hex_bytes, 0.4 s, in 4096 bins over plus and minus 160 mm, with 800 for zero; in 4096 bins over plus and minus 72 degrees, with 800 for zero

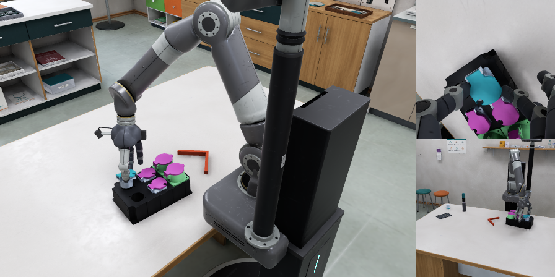R -270 790 935, -4 97 -24, -4 24 97, 50, tips 0 -38 175, 30 94 176, 0 35 178, -30 94 176. Base. Camera 915, 1 57 82, 100 -1 0

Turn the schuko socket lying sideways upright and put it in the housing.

7F482C8047C78077FAC5B800800800800800800800800800800800800800800800
